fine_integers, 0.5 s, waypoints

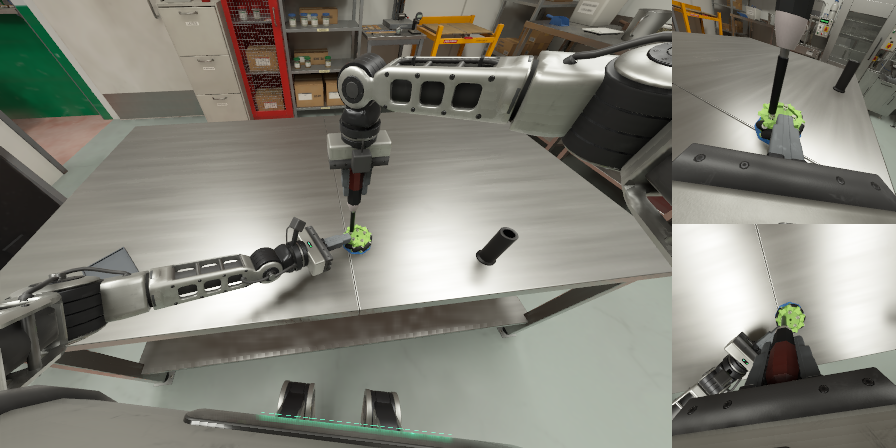R 493 -2 191, 2 -1 -100, 20 -98 1, 30. L 462 12 45, 56 -80 -21, -82 -58 0, 0. Base. Head 5 50. Camera 116 6 518, 64 6 -77, 9 -100 0
49332,-191,19059,31178,3092,245,2955,46248,1221,4531,18404,-9561,14923,0,0,0,0,880,8738

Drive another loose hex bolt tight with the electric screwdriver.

49086,-94,18199,31238,3121,-9,1965,46296,1239,4500,18407,-9555,14916,30,-8,6,2,880,8731
